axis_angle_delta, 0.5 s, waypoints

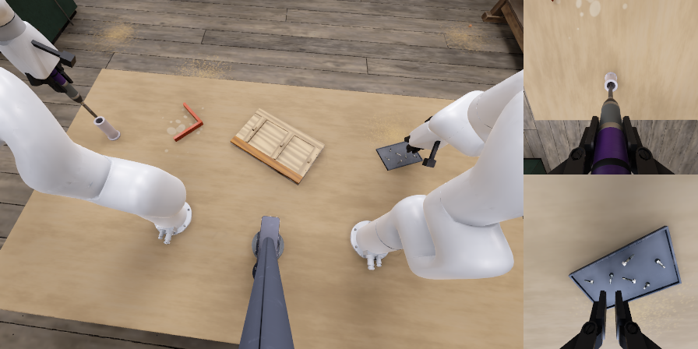R 401 -490 61, 13 -1 -99, 9 100 0, 11. L 356 658 281, 0 0 -100, -100 0 0, 29. Camera -100 7 785, 41 5 -91, 12 -99 0

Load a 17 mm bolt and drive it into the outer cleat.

right position: 0.1 0.0 -0.8; rotation: -0.01 -0.02 -1.00 5.7
left position: 0.0 0.0 0.1; gripper: 0.0
